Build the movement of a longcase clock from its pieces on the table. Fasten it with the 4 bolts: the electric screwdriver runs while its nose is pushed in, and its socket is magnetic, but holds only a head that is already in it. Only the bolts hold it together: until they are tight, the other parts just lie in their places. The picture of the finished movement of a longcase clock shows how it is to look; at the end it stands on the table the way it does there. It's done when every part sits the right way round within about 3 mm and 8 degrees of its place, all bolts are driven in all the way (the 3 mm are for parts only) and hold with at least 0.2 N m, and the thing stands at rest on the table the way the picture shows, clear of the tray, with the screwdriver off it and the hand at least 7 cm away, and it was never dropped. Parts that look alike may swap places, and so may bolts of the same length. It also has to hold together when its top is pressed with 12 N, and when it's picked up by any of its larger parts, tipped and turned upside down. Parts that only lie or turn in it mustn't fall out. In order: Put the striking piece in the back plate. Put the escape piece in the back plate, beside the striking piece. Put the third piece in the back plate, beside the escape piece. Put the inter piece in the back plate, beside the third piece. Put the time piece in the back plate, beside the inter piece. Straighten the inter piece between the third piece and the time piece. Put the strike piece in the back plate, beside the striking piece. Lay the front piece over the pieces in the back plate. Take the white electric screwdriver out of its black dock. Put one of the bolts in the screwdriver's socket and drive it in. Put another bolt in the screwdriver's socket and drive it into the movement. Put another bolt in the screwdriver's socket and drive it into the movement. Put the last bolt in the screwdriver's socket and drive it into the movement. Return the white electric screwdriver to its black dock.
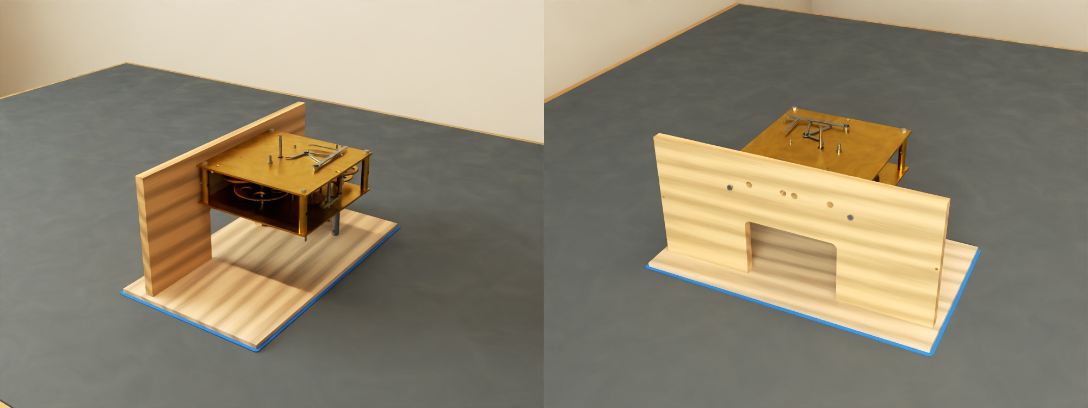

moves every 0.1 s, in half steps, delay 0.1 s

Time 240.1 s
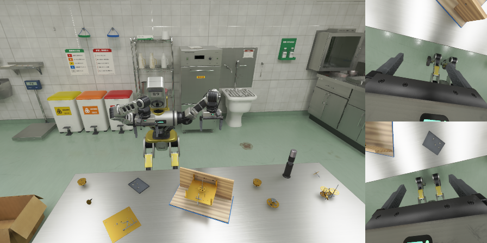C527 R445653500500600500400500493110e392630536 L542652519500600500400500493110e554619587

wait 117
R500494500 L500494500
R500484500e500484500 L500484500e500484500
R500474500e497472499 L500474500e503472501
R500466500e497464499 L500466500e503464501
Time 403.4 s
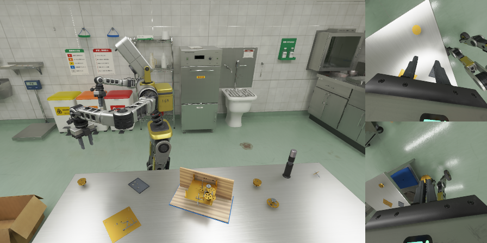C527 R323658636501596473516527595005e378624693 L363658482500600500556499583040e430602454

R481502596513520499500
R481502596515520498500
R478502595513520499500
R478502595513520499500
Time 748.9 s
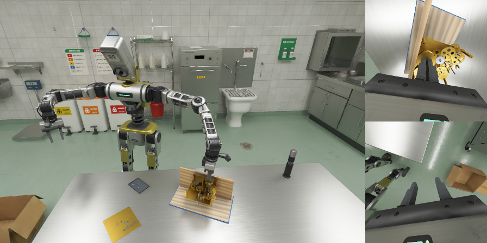C527 R310659499500600500420500440045e281612564 L534693453496600495472494404003e524611521

L498508501
hold
L501502502
hold
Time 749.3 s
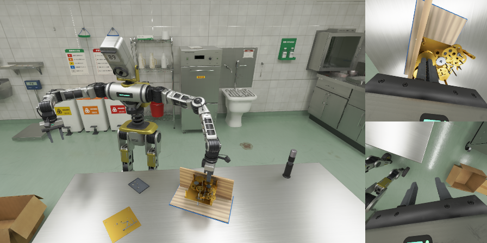C527 R310659499500600500420500440045e281612564 L534694453496600496472495404003e523611520

hold
hold
hold
hold
hold
L501500502
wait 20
L500500500
hold
L500502500
hold
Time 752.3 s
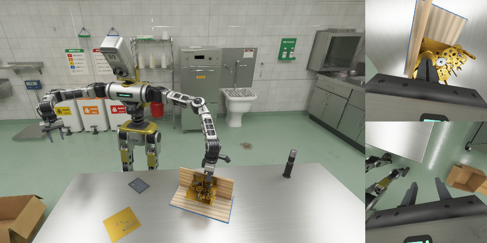C527 R310659499500600500420500440045e281612564 L534695453496600496472495404003e523611520

hold
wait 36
L500498500500502500500
L500498500500504500500
L499498498500506500500
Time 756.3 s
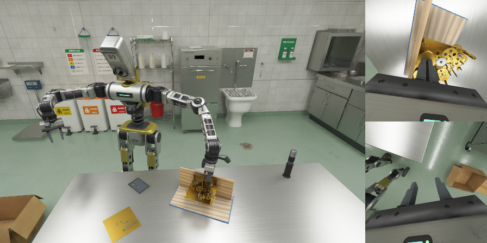C527 R310659499500600500420500440045e281612564 L534695453496600496471495404003e523612520

hold
L499498498503500498500
L499498498504498500500e491494485
L499498498504498500500
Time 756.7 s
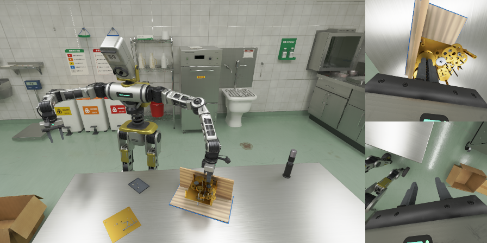C527 R310659499500600500420500440045e281612564 L534695453496600497469496405003e522612519

L499498498503500498500
L499500498
L499500498502498499500
L499498498500496500500
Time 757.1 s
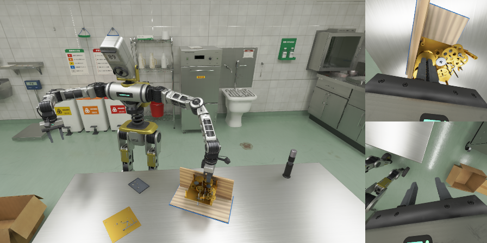C527 R310659499500600500420500440045e281612564 L534695452497600500470499405003e521611517

L499498498500498500500
hold
L499498498500502500500
hold
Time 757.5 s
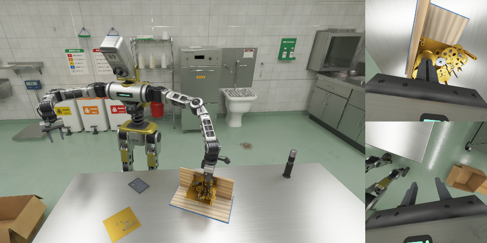C527 R310659499500600500420500440045e281612564 L534695452497600500471500404003e521611516

hold
hold
hold
hold
hold
hold
hold
hold
hold
hold
hold
hold
hold
hold
hold
hold
L500500500
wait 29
L500498500499498498500
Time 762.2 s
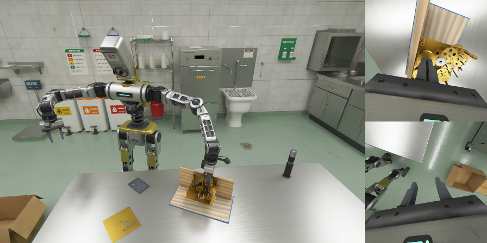C527 R310659499500600500420500440045e281612564 L534695452497600500470499405003e521611516

L500496500
L500496500499498498500
L500498500499498498514
L500500500500500500505
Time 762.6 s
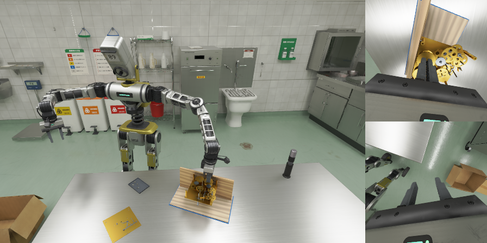C527 R310659499500600500420500440045e281612564 L534695452499600500472499404008e521611517

L500500500
L500500500500500500500
hold
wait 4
L500494500
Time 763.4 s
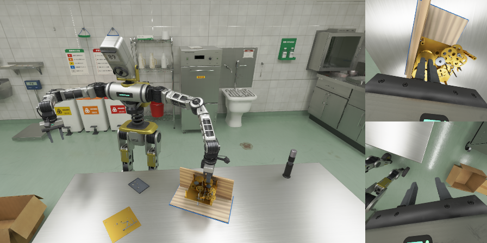C527 R310659499500600500420500440045e281612564 L534694452499600500472499404007e521611517

L498484501
L500478500
L502474499500500500520
L499462498
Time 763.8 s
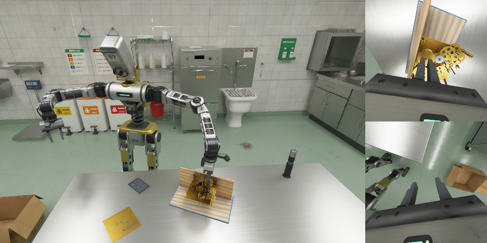C527 R310659499500600500420500440045e281612564 L534691452499600500472499404008e522610518

L498450501500500500523
L500452500
L500462500
L501480502
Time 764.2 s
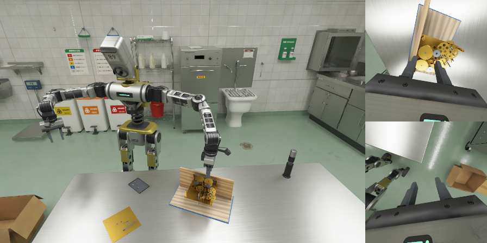C527 R310659499500600500420500440045e281612564 L534681452499600499472499404044e524607521

hold
hold
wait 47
L498498501500502500505
L485494502500514500500
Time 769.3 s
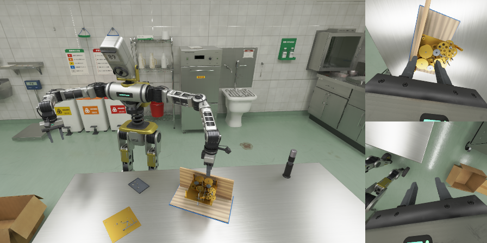C527 R310659499500600500420500440045e281612564 L534679452499600499472499404044e524607522

L465490505500530500500
L443484506499550498500
L425478511499566498504
L414474512502576499500
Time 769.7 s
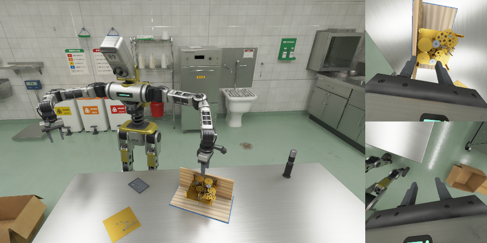C527 R310659499500600500420500440045e281612564 L526677453499600499451499413049e525606524

L409472513502580499503
L409474513500582500500
L411476512500582500504e494488490
L407476509500580500500
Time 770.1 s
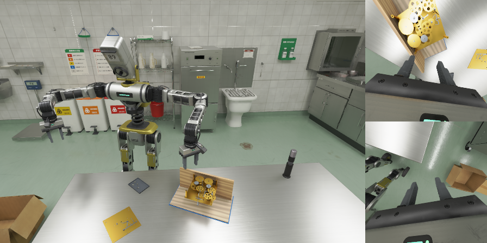C527 R310659499500600500420500440045e281612564 L507671456500600500410500457057e526606525

L403474510500580500504
L405476513502582499500
L408478514502582499503
L407478512501582502500e474482464
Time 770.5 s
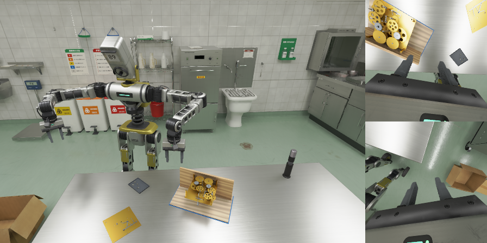C527 R310659499500600500420500440045e281612564 L486666458501600500402501519065e523603520

L408476511501580502503
L413474511500576500500
L420478511500570500500
L440484508500554500500
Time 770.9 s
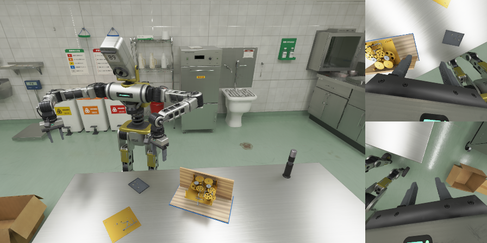C527 R310659499500600500420500440045e281612564 L465660461501600500431501572071e516599512

L461490505500536500500
L479494503501518502500
L494498501501506502504
hold
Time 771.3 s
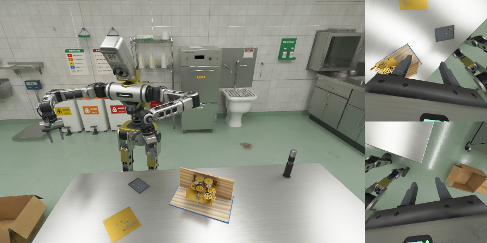C527 R310659499500600500420500440045e281612564 L456658462500600500456500590071e512598507

hold
L500500500500498500497
hold
hold
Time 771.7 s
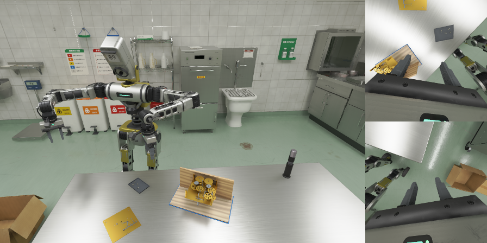C527 R310659499500600500420500440045e281612564 L456658462500600500456500590072e512598507

hold
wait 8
R498498504 L497498499500502500500 B498500494
R491498512500504500500 L485498495500504500500 B492500480
R475498529500508500500 L465498488499508498500e472488477 B485500463
